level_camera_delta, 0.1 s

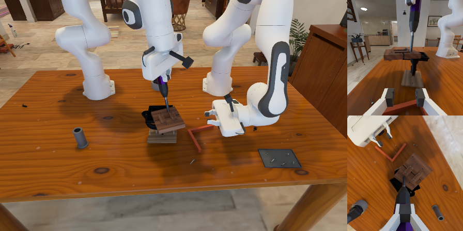R -21 352 653, 13 99 -4, -52 3 -85, 0. L 152 535 650, -100 0 -7, -7 0 100, 34. Camera 669, 1 63 78, 100 -1 0

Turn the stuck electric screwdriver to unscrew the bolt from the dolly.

R498504501501500501500
